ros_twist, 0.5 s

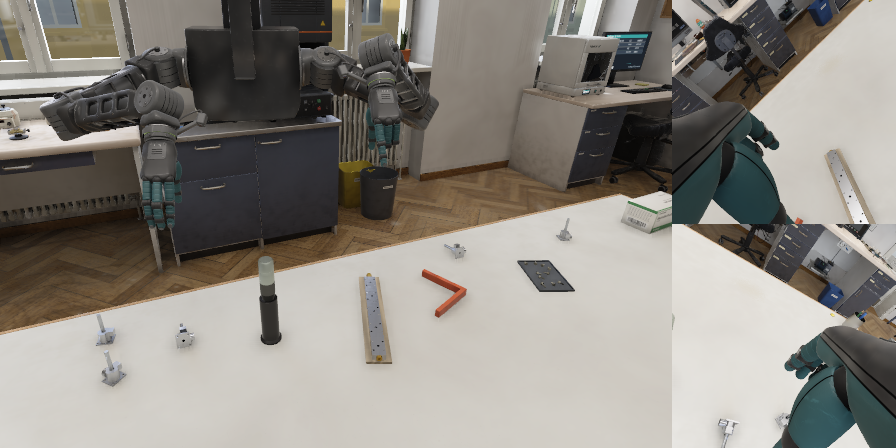R 621 -142 297, 0 0 -100, 100 0 0, 96, tips 15 -12 123, 21 106 124, 4 106 125, -13 107 122. L 561 300 383, 0 0 -100, -100 0 0, 72, tips 15 12 123, 15 -105 124, 6 -44 74, -10 -40 66. Base. Camera 1459 69 685, -88 14 -46, 15 99 1

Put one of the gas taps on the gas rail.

right_twist: {linear: {x: 0.000, y: 0.000, z: 0.000}, angular: {x: 0.00, y: 0.00, z: 0.00}}
right_gripper: {position: 0.096}
right_thumb: {thumb_x: 0.000, thumb_y: 0.000, thumb_z: 0.000}
right_index: {index_x: 0.000, index_y: 0.000, index_z: 0.000}
right_middle: {middle_x: 0.000, middle_y: 0.000, middle_z: 0.000}
right_ring: {ring_x: 0.000, ring_y: 0.000, ring_z: 0.000}
left_twist: {linear: {x: 0.000, y: 0.000, z: 0.000}, angular: {x: 0.00, y: 0.00, z: 0.00}}
left_gripper: {position: 0.072}
left_thumb: {thumb_x: 0.000, thumb_y: 0.000, thumb_z: 0.000}
left_index: {index_x: 0.000, index_y: 0.000, index_z: 0.000}
left_middle: {middle_x: 0.000, middle_y: 0.000, middle_z: 0.000}
left_ring: {ring_x: 0.000, ring_y: 0.000, ring_z: 0.000}
cmd_vel: {linear: {x: 0.204, y: 0.057}, angular: {z: -0.455}}
